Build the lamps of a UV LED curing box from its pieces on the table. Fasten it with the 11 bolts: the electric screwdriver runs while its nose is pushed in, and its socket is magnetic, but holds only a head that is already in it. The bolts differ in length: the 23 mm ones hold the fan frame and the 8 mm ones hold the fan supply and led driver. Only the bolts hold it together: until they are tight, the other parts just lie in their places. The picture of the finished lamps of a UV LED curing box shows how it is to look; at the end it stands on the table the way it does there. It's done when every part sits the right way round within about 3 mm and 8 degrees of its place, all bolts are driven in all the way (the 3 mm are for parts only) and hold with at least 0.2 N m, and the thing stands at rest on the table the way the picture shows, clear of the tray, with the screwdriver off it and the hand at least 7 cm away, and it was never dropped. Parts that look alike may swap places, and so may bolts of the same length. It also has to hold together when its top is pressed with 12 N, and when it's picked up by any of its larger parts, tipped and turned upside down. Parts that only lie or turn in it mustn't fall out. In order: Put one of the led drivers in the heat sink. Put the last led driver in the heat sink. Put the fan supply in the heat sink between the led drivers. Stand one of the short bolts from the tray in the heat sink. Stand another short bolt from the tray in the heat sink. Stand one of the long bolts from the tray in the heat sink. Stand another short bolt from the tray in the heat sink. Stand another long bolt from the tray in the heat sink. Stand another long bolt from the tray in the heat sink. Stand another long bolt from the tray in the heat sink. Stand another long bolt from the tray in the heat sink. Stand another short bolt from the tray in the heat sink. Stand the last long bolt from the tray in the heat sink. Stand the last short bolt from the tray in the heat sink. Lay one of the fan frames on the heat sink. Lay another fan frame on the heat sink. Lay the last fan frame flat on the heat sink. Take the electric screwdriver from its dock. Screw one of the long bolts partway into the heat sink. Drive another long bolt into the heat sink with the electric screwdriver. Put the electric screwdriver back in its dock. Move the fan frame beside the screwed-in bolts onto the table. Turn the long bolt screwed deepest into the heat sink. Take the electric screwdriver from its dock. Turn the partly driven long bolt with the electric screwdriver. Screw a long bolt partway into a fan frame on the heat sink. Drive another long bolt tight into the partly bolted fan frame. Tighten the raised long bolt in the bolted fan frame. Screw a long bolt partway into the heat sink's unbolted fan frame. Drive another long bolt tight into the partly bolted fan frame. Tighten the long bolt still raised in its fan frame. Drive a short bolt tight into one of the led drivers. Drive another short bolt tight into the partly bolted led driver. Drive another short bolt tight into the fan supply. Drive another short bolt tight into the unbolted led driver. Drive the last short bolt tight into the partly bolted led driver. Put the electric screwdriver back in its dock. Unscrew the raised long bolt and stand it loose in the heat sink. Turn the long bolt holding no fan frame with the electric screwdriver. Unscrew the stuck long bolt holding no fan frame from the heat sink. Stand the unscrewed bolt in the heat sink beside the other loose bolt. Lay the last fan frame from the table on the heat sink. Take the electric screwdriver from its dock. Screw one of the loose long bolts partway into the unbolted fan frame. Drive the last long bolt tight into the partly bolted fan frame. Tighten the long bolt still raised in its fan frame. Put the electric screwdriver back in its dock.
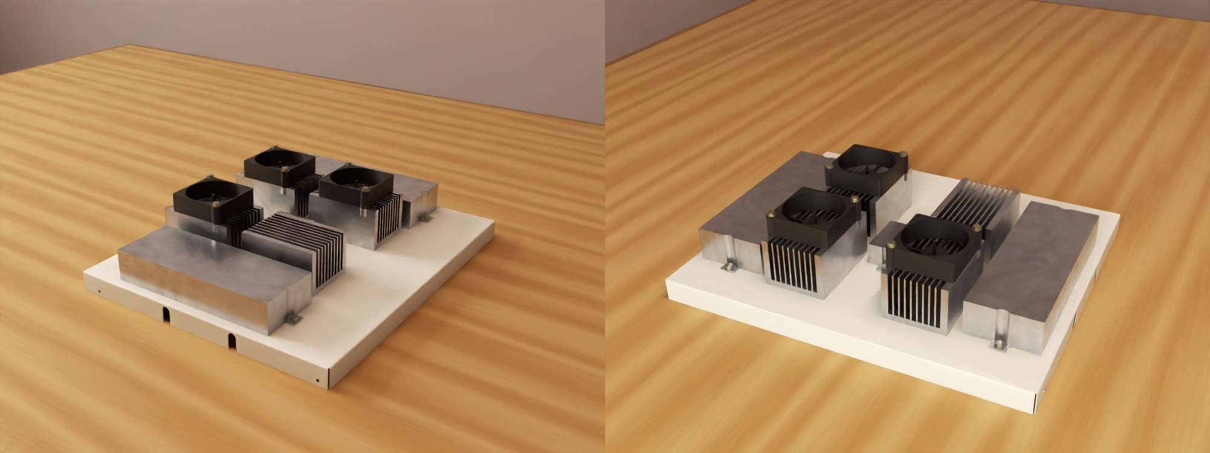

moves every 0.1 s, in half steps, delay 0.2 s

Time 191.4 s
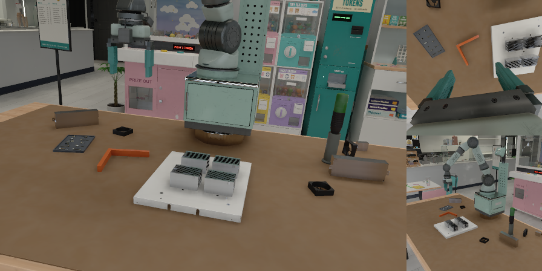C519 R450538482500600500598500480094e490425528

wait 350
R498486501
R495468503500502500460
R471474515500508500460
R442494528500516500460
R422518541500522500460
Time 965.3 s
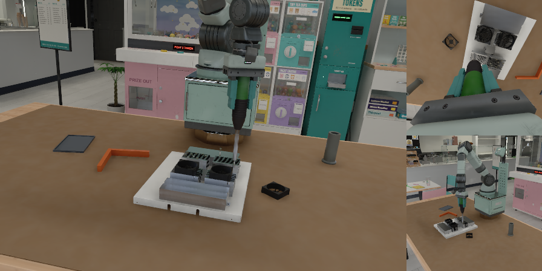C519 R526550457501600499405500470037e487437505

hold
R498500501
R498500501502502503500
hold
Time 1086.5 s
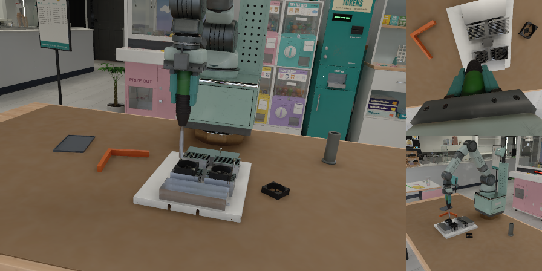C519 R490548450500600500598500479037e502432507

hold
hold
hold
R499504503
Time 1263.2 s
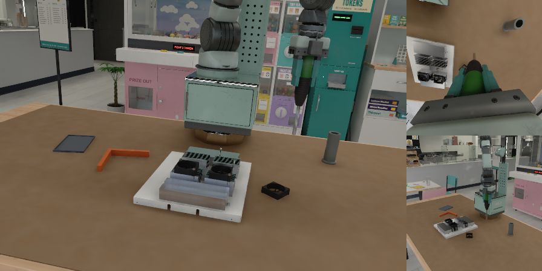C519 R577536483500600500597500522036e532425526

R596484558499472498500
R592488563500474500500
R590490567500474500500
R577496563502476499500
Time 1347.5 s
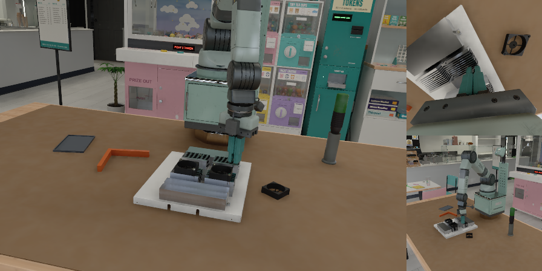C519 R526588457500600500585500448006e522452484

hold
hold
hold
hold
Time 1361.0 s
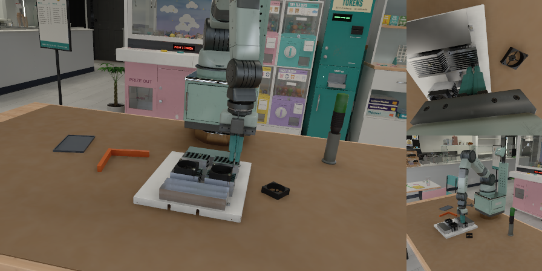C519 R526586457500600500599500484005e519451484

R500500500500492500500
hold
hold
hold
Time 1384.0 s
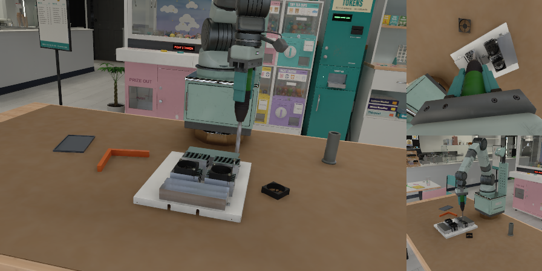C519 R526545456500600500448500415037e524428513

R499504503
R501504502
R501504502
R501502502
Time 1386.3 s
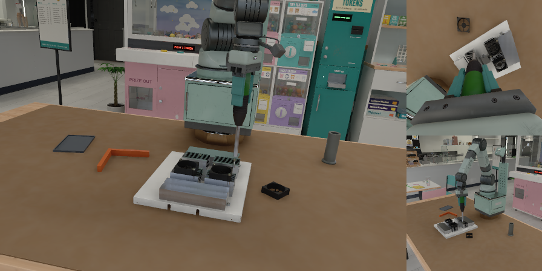C519 R526547457500600500448500415037e524429512

R497508499
R500508500
R500508500
R500506500
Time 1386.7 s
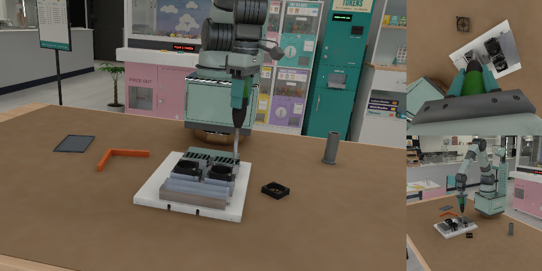C519 R526549457500600500448500415037e524430511

R500496500
hold
hold
hold
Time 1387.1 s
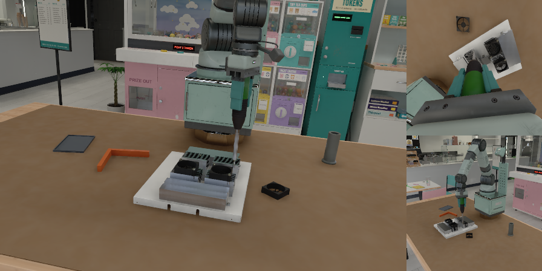C519 R526549457500600500448500415037e524430511

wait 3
R500498500500498500500
R500500500500492500500
R500502500500486500500
R500502500500482500500
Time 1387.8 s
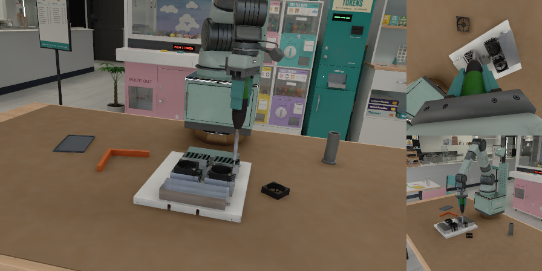C519 R526549457500600500450500413036e524430511

R500502500500482500500
R500500500500486500500
R500500500500492500500
hold
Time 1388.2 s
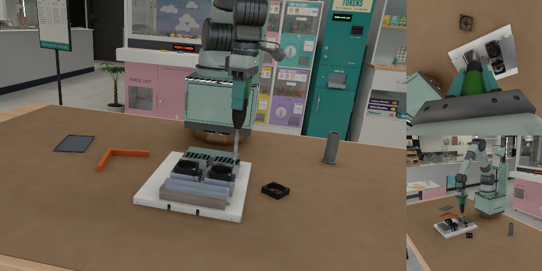C519 R526549457500600500460500408037e523430511

hold
hold
hold
hold
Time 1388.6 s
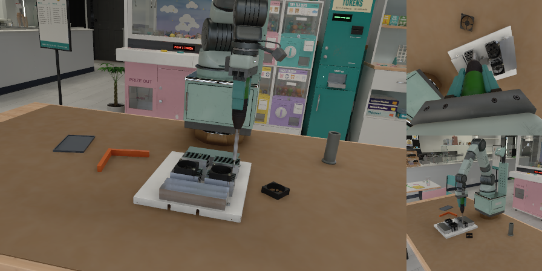C519 R526549457500600500462500408037e523430511

Re512502499
hold
R500500500501494502500
R500500500500490500500
R498500501500484500500
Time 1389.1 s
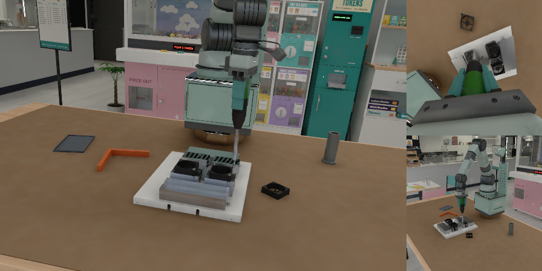C519 R526549457500600500462500408037e524430511

R500500500500482500500
R500500500501484502500
R500500500501488502500
R498500501500492500500
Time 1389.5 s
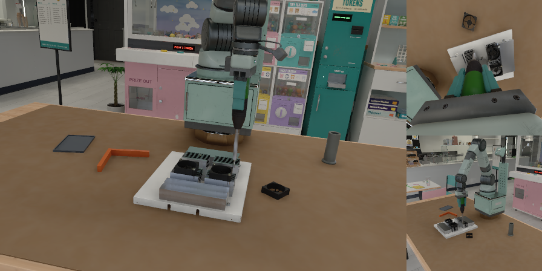C519 R526549456500600500472500404037e524430511

hold
hold
hold
hold
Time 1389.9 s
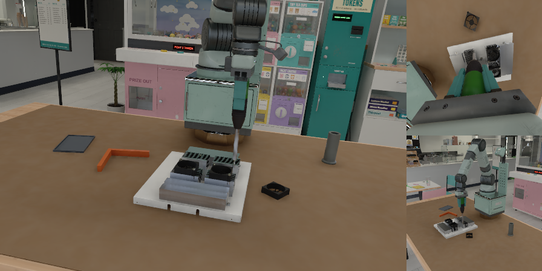C519 R526549457501600500477500403037e523430511

hold
R500502500
R500500500
R500500500501496502500
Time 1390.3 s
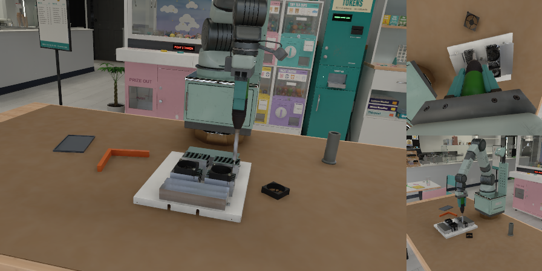C519 R526549457501600500477500403037e523430511

R500500500501490502500
R500500500500484500500
R498500501500480500500
R500500500500484500500
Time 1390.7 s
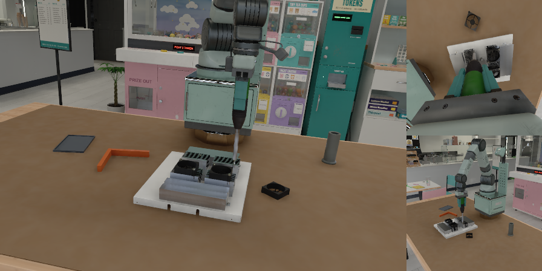C519 R526549456500600500483500401037e523430511

R500500500501488502500
R500500500501494502500
hold
hold
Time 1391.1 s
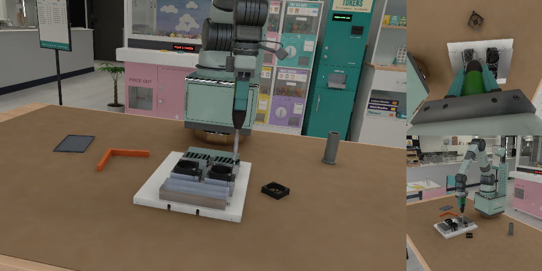C519 R526549456500600500492500400037e522430511

hold
hold
hold
Re514502500
R500498500500498500500
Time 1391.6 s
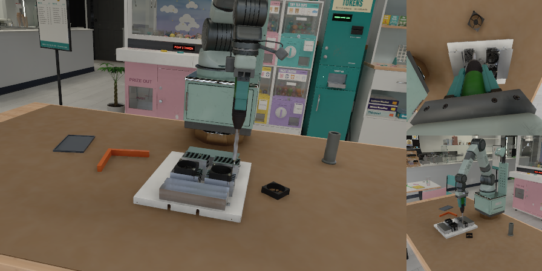C519 R526549457500600500492500400037e522430511

R500500500501494502500
R500500500501490502500
R500500500500484500500
R498500501500482500500
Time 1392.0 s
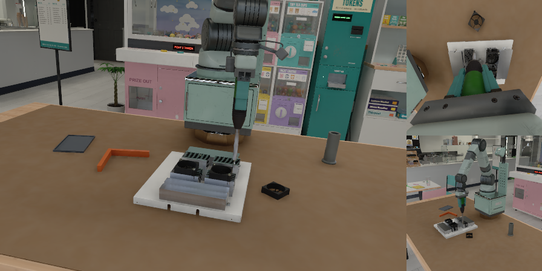C519 R526549456500600500496500400037e524430511

R500500500500484500500
R500500500501488502500
hold
R498500501500498500500
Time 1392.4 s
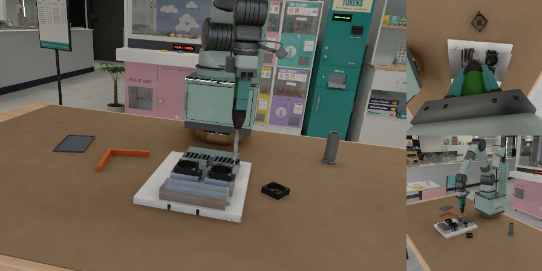C519 R526549457500600500507500400037e523430511

hold
hold
hold
hold
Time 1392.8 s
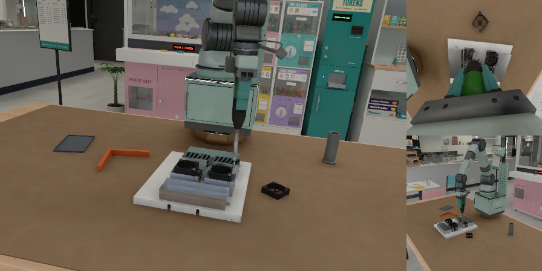C519 R526549457501600500508500400037e523430511

hold
R500500500501498502500
R500500500501494502500
R500500500501488502500
R500500500500482500500
R500500500500480500500
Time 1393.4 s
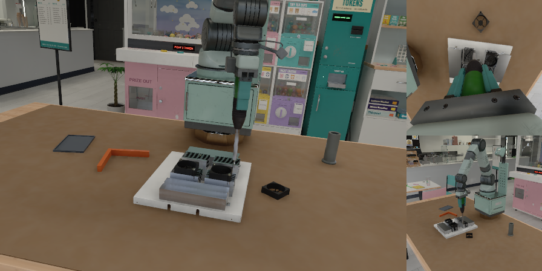C519 R526549457500600500512500401037e523430511

R500500500500484500500
R499498498501492502500
hold
hold
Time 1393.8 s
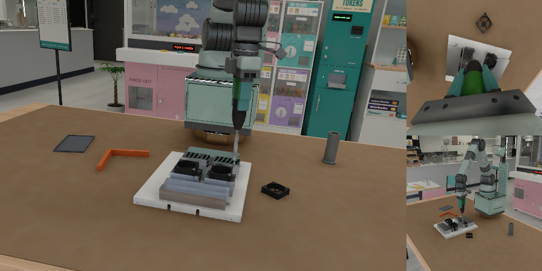C519 R526550457500600500523500403037e522430510

R498498501
hold
hold
hold
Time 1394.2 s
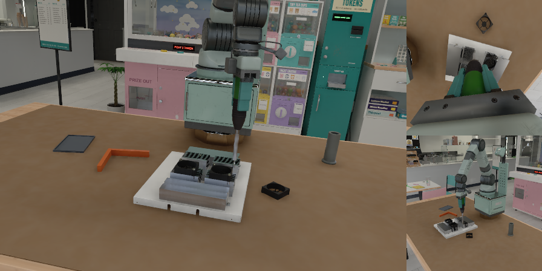C519 R526550456500600500523500403037e522430510

R500498500500498500500
R500498500500496500500
R500500500501492502500
R500500500501486502500
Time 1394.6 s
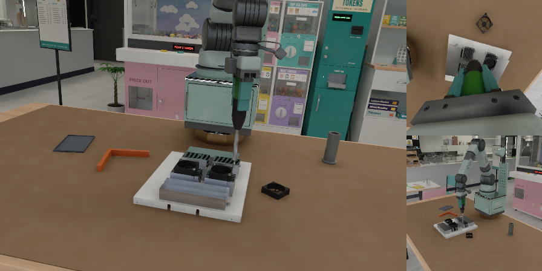C519 R526550457501600500524500403037e522430510

R500502500500482500500
R498500501500478500500
R500500500500472500500
R500500500500470500500
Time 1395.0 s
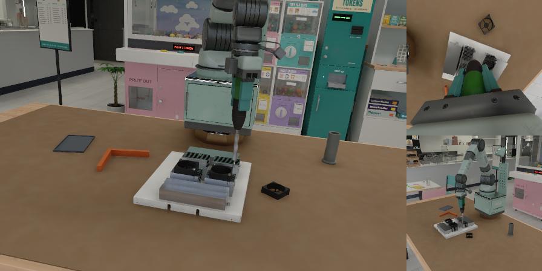C519 R526550456500600500536500407037e521430510

R500500500500470500500
R500500500500474500500
R500500500500478500500
R500500500500482500500
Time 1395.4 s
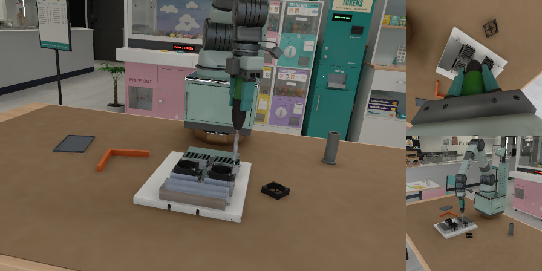C519 R526550456500600500554500416037e520430510

R500500500500486500500
hold
hold
hold
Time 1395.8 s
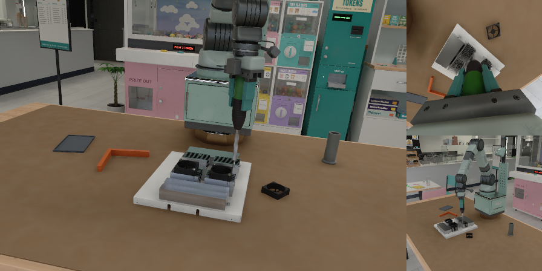C519 R526550456500600500562500422037e519430510

hold
hold
hold
Re519502499
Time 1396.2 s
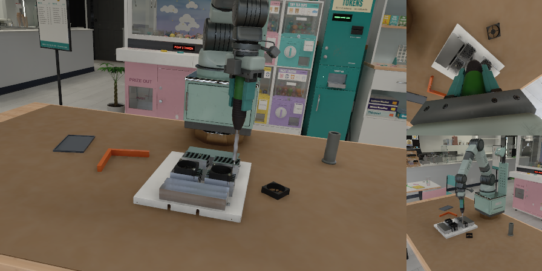C519 R526550456500600500562500422037e519430510

hold
R500494500
R498486501
R500478500
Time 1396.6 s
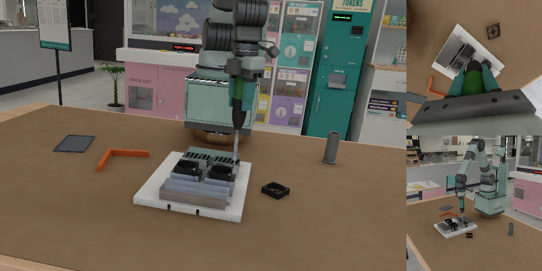C519 R526550456500600500562500422037e521430510

R500476500
R500478500
R499480498
R499486498
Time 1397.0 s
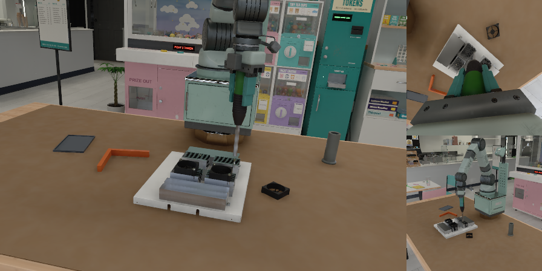C519 R526546457501600500562500422037e521428513

hold
hold
hold
hold
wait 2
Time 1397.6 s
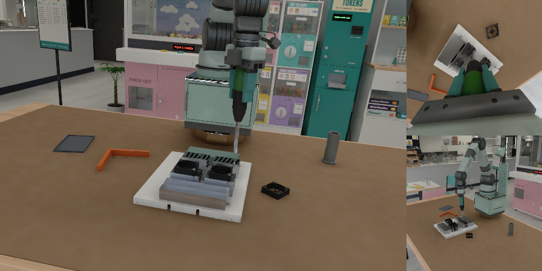C519 R526544456500600500562500422037e521428514

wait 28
R500498500500502500500
R500498500500506500500
R500498500500510500500
R500498500500510500500
R503498501500508500500
R503498501500506500500
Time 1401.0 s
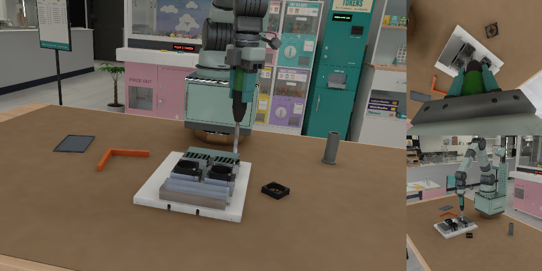C519 R526545456500600500558500418037e521428514

hold
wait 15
R500500500
R500504500
R498508501
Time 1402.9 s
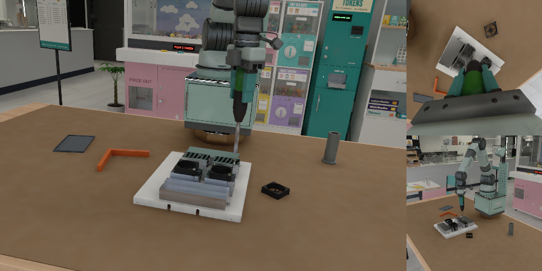C519 R526545456500600500555500417037e521428514

R498508501
R500508500
R500508500
R500510500
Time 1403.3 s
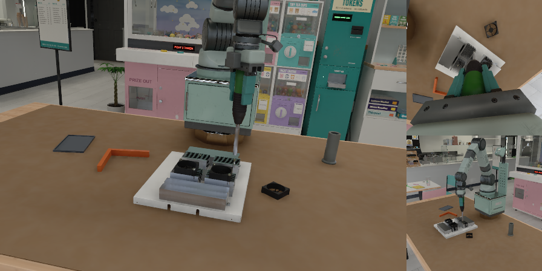C519 R526547456500600500555500417037e521429512

R500508500
R500508500
R500508500
R500508500
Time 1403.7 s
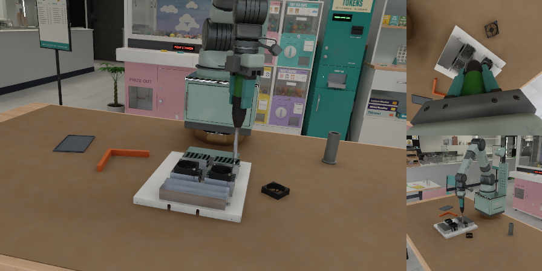C519 R526549456500600500555500417037e522430511

R500498500
hold
hold
hold
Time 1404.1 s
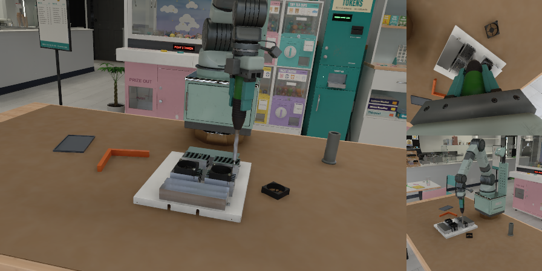C519 R526550457501600500555500417037e522430510

hold
hold
hold
R500496500501498502500
